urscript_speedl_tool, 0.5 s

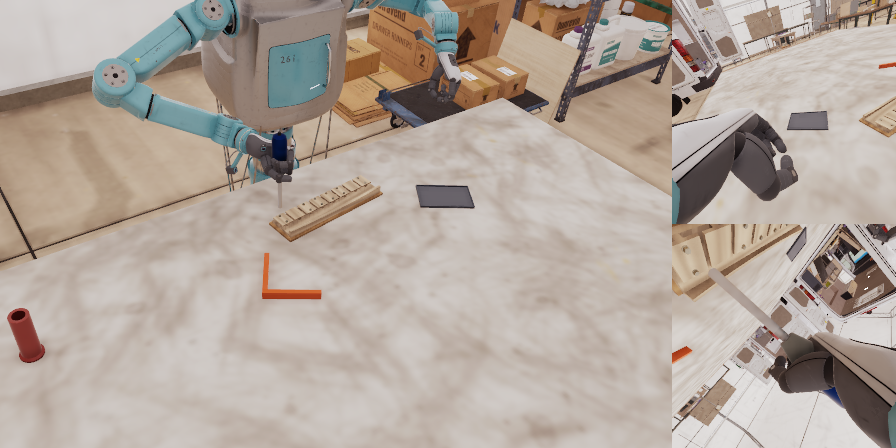R -70 870 1208, 24 1 -97, 97 -4 24, 0, tips 35 63 103, 20 36 69, 5 35 69. L 340 898 1651, -34 91 -24, -59 0 81, 0, tips 18 -36 106, 18 -58 107, 7 -43 74. Base. Camera 1060, 4 64 77, 100 -6 0

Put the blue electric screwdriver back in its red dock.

speedl(in_tool([-0.136, -0.009, -0.007, 0.23, -0.02, 0.00]), a=5) # right
rq_move(255) # right
set_thumb([0.000, 0.000, 0.000]) # right
set_index([0.000, 0.000, 0.000]) # right
set_middle([0.002, 0.000, -0.002]) # right
speedl(in_tool([0.000, 0.000, 0.000, 0.00, 0.00, 0.00]), a=5) # left
rq_move(254) # left
set_thumb([0.000, 0.000, 0.000]) # left
set_index([0.000, 0.000, 0.000]) # left
set_middle([0.000, 0.000, 0.000]) # left
set_base([0.000, 0.000, 0.000])
